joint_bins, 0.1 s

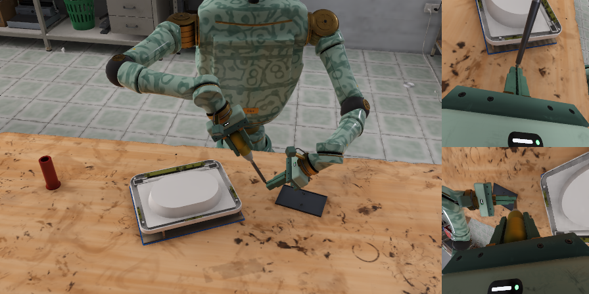R joints 95 39 -86 103 117 -75 78, 510 -64 212, 9 49 -87, 11 -87 -48, 33. L joints 54 21 -48 75 115 -90 139, 524 24 78, -13 -74 -66, -98 18 0, 2. Torso joints 284. Base. Camera 1461 -178 937, -80 4 -60, 5 100 0

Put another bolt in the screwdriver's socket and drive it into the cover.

128 128 128 128 128 128 128 0 123 126 136 123 134 127 119 1 128 128 128 128
